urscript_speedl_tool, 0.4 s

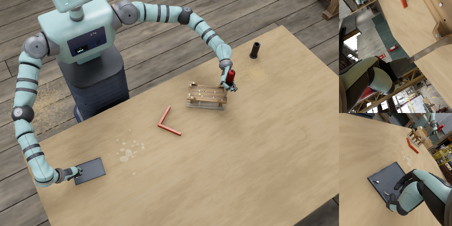R -444 1463 535, 0 100 0, 85 0 52, 5, tips 15 27 90, 15 53 92, 5 36 62. L 315 1285 910, 67 33 -66, 69 4 72, 0, tips 12 -35 102, 17 -39 103, 4 -34 101. Base. Camera 1492, 0 86 52, 100 0 0

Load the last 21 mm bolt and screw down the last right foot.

speedl(in_tool([0.000, 0.000, 0.000, 0.00, 0.00, 0.00]), a=5) # right
rq_move(240) # right
set_thumb([0.000, 0.000, 0.000]) # right
set_index([0.000, 0.000, 0.000]) # right
set_middle([0.000, 0.000, 0.000]) # right
speedl(in_tool([0.002, -0.002, 0.000, 0.00, 0.00, 0.00]), a=5) # left
rq_move(255) # left
set_thumb([0.000, 0.000, 0.000]) # left
set_index([0.000, 0.000, 0.000]) # left
set_middle([0.000, 0.000, 0.000]) # left
set_base([0.000, 0.000, 0.000])
